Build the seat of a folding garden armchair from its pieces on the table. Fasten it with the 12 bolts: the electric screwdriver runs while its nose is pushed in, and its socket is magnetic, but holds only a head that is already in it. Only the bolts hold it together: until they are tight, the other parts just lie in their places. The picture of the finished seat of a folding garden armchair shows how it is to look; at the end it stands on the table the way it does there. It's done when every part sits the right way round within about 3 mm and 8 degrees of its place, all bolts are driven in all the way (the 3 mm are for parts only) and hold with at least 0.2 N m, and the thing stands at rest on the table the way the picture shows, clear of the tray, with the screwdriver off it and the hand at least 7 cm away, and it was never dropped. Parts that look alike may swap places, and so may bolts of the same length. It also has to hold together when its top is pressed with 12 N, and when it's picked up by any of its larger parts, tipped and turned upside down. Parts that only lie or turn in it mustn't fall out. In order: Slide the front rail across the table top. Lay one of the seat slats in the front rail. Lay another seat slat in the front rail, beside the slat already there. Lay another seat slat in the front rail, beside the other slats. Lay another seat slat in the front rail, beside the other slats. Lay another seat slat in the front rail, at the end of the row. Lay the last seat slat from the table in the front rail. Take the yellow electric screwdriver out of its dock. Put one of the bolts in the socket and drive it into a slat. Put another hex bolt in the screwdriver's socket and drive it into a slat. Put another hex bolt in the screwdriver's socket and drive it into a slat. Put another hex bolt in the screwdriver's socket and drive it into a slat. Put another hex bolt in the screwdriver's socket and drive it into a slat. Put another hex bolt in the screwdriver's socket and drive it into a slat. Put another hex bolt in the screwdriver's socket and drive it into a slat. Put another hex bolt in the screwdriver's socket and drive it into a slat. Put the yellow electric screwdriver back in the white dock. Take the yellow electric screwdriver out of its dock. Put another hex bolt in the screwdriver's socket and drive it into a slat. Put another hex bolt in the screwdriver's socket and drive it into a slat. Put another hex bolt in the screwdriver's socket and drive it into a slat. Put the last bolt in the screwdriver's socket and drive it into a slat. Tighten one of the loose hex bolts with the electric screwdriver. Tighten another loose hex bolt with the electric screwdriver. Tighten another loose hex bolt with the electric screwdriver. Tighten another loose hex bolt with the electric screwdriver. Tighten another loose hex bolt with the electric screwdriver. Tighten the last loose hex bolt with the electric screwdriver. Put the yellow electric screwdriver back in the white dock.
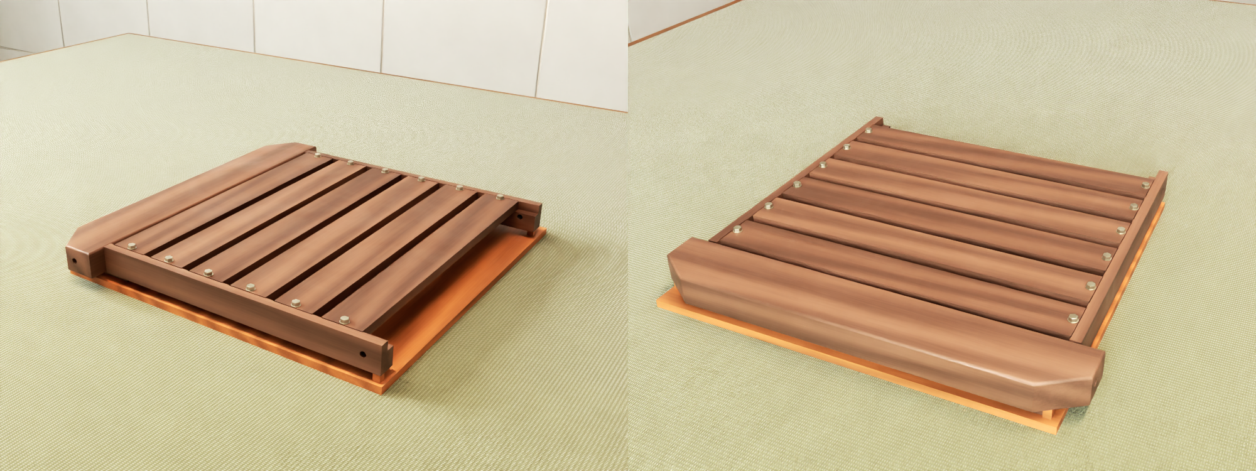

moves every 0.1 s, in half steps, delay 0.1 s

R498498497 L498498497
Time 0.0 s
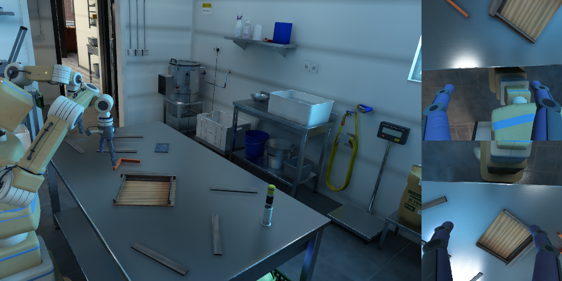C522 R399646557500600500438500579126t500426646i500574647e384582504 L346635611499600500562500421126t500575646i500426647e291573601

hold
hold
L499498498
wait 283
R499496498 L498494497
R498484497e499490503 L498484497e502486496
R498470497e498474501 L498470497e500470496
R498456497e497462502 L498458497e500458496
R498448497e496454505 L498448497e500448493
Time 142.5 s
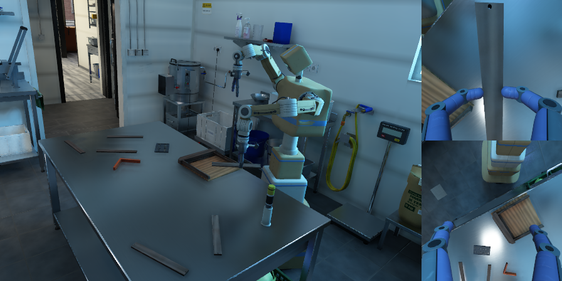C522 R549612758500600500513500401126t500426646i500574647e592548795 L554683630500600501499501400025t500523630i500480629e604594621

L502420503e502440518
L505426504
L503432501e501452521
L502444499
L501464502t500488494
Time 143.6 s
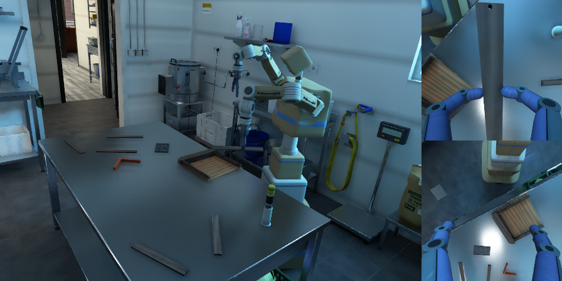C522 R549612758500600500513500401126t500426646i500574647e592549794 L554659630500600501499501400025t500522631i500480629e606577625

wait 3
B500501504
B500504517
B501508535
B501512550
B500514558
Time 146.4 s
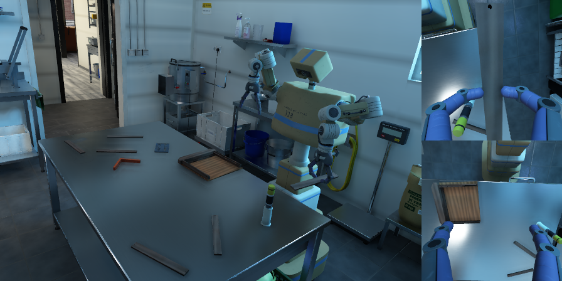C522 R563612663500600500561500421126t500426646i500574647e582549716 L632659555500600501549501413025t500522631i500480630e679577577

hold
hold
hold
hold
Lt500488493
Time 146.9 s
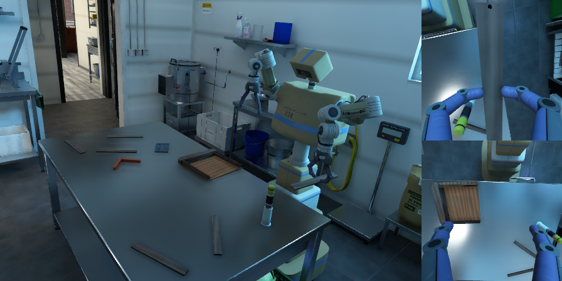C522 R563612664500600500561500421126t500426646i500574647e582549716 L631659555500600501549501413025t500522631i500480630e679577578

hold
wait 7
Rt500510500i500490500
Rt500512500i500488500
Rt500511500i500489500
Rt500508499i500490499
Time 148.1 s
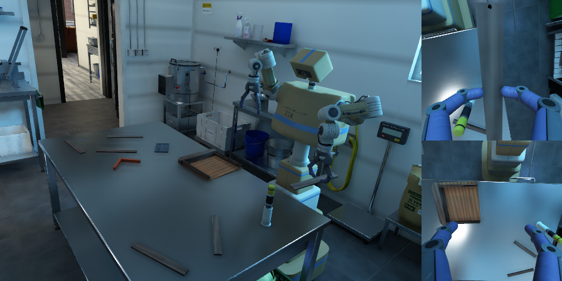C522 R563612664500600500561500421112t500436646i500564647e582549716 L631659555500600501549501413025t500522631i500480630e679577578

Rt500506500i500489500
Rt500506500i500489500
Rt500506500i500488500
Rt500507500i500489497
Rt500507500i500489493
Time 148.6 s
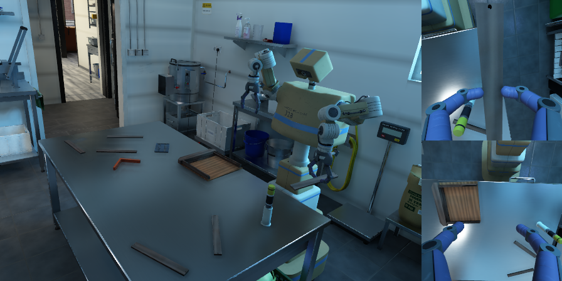C522 R563612664500600500561500421087t500445646i500548647e582549716 L631659555500600501549501413025t500522631i500480630e679577578

Rt500508500i500488487
Rt500508498i500488486
Rt500508495i500496493
Rt500508492i500496495
Rt500509489
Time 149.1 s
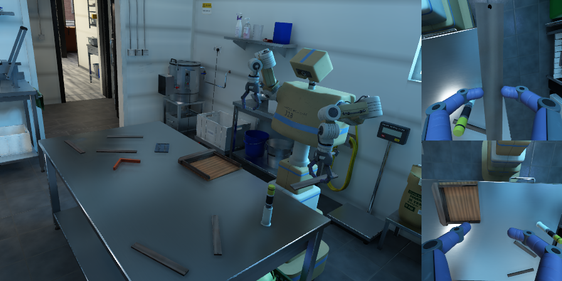C522 R563612664500600500561500421058t500458643i500532633e582549716 L631659555500600501549501413025t500522631i500480630e679577578

Rt500512491i500498499
Rt500514497i500488495
Rt500517497i500476489
Rt500520492i500469482
Rt500512490i500481491
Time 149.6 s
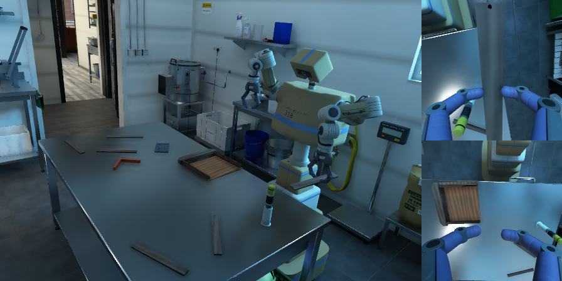C522 R563612664500600500561500421022t500478634i500516625e582549716 L631659555500600501549501413025t500522631i500480630e679577578

Rt500490500i500517509
Rt500483503i500526513
hold
Rt500493500i500512503
hold
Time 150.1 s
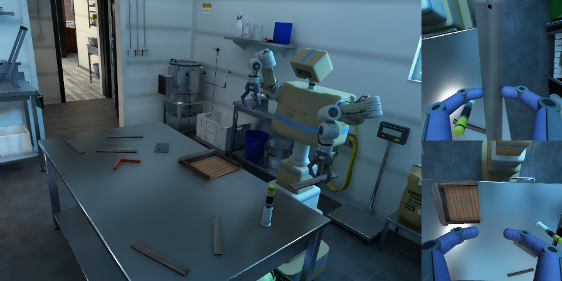C522 R563612664500600500561500421040t500471631i500527630e582549716 L631659555500600501549501413025t500522631i500480630e679577578

hold
hold
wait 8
Li500516493
hold
hold
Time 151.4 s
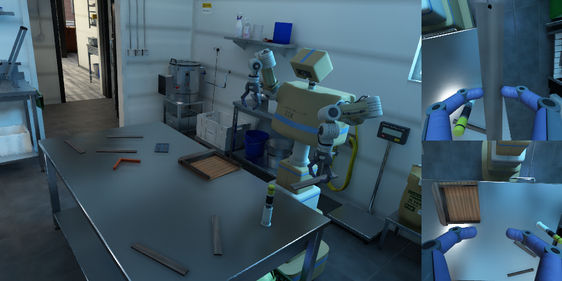C522 R563612664500600500561500421044t500469630i500529631e582549716 L631659555500600501549501413025t500522631i500480630e679577578

Li500516492
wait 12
L500496504
L492498514503508505500
L484502527508516509500
L477506538511524514500
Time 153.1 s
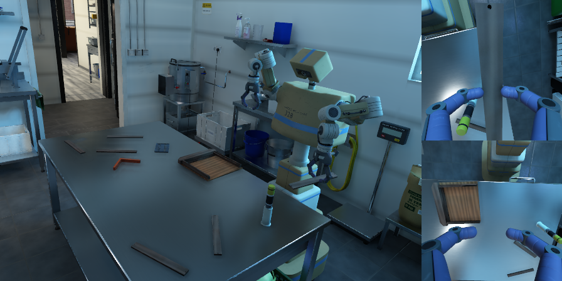C522 R563612664500600500561500421044t500469630i500529631e582549716 L630659556498600502546503411025t500522630i500480630e679578577

L470506543512528516500
L469506544512530519500
L465506546513530520500
L465508546511530521500
L467508545511530521500
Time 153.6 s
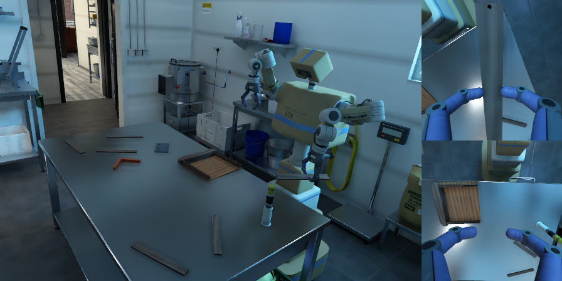C522 R563612664500600500561500421044t500469630i500529631e582549716 L622661567485598515520518404025t500522630i500480630e682581576

L468508546510528522500
L466508548511528524500
L466508548509526525500
L466506548510526527500
L463506550509524530500
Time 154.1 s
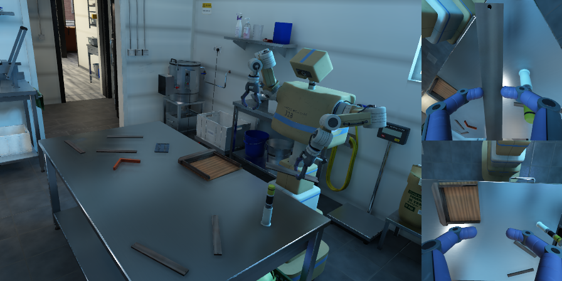C522 R563612664500600500561500421044t500469630i500529631e582549716 L612664579471591529490527404025t500522630i500480630e685586573

R500500504 L461508551509522530500e503526493
R494518506491488494500e455506526 L461508551509522530500
R489542505479474485500 L461506551510520531500
R481564503465462479500 L461506554512518533500
R477568498458458479500 L460504552512516533500
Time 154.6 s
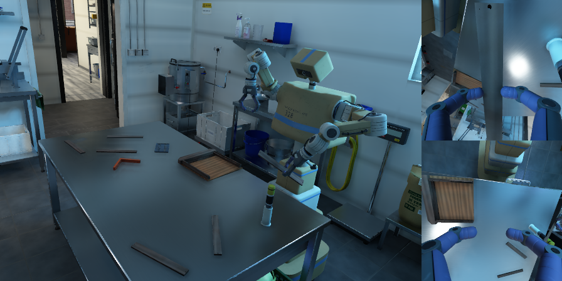C522 R562616664505600494567492427044t500469630i500529631e572551723 L603667591458580543466530411025t500522630i500480630e686594572

R482572497454456480500 L462506552513514532500
R485574498450456482500 L463506554514512534500
R484574501449458487500 L463506554515510535500
R481578503446458489500 L461506554515508535500
R479578501445462492500 L460504552514508536500e480550506
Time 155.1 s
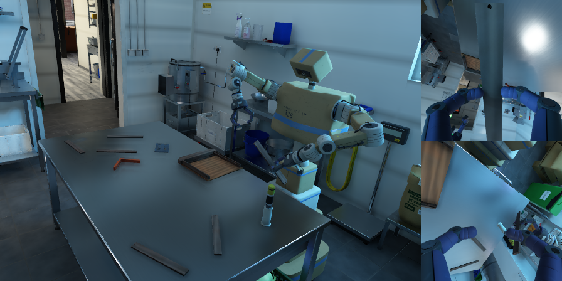C522 R557637662531586459586456473044t500469630i500529631e545572745 L591668606442557559445526421025t500522630i500480630e686605571

R481580500442464494500 L459504555514508536500
R483582496438466496500 L459506555514506536500
R486578492438470499500 L461508554514504536500
R494568487437474502500 L462508552514504536500
R504560481436476503500 L462508552512504537500
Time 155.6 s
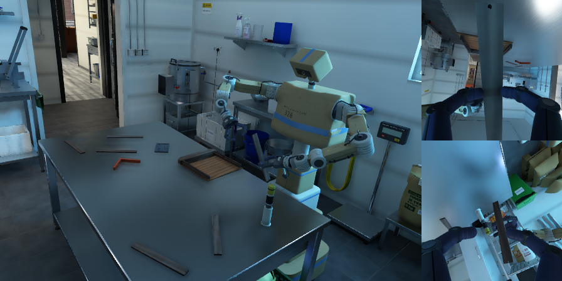C522 R553657659550556434585453525044t500469630i500529631e537598759 L579669620433529568433516427024t500522630i500481630e681619573

R517548470435480506500 L461508554512502537500
R526538460433484507500 L460510556513500535500
R538524448433488507500 L467508549510498531500
R546512438435492506500 L474504538509498525500
R544500443447496506500 L486500523504500514500
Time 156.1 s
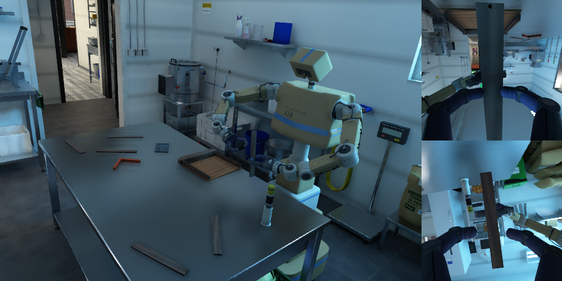C522 R558667648560517422580483558044t500469630i500529631e539622754 L569671634430501571429502430023t500521630i500481630e671637583

R538496455460500504500
R523496473478502502500 L501498502501498502500
R511498491491502501500
hold
hold
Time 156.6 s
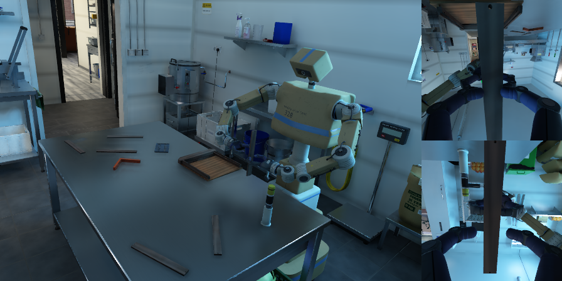C522 R564666640561500420580500561044t500469630i500529631e545635745 L568671636429497571429500429023t500521630i500481630e669642586

hold
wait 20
R507498496
R516498485
R522498479497502499500
R521498482
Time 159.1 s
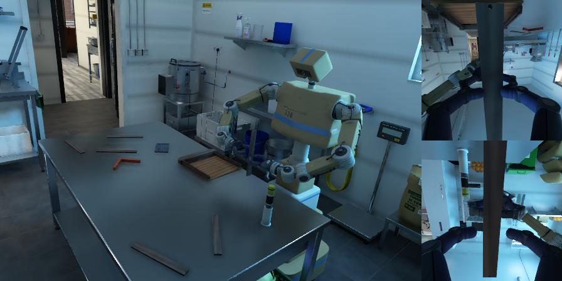C522 R565666639560500420580500560044t500469630i500529631e545635744 L567671636429497571429501429023t500521630i500481630e669642586

R518498484
R516496485
R513496487
hold
R503496501
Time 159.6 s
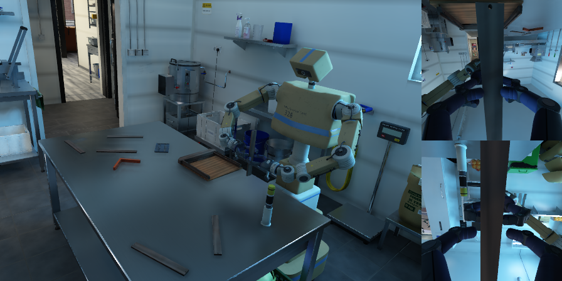C522 R569666634560498420580500560044t500469630i500529631e546637741 L568671636429497571429501429023t500521630i500481630e669642586

Rt500502500i500495500
hold
Rt500508500i500495500
Rt500506500i500495500
Ri500495500
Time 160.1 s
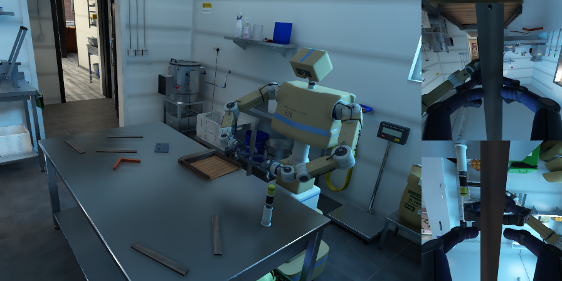C522 R569666633560498420580500560034t500474630i500525631e546637741 L568671636429497571429501429023t500521630i500481630e669642586

Rt500499500i500495500
Rt500497500i500495500
Rt500501499i500496498
Rt500505497i500491495
Rt500509496i500487493
hold
